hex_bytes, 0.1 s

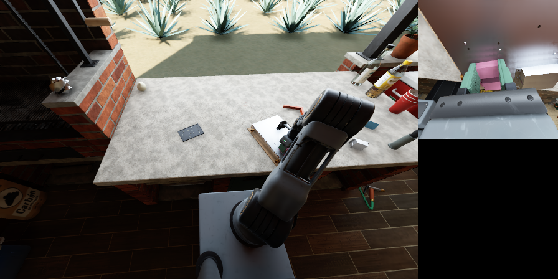R 427 662 425, -1 100 -1, 92 1 40, 37. Base. Head -4 54. Camera 716, 0 81 59, 100 0 0

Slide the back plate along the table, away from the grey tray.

7E88B48007F67FA7C4B6E800800800800800
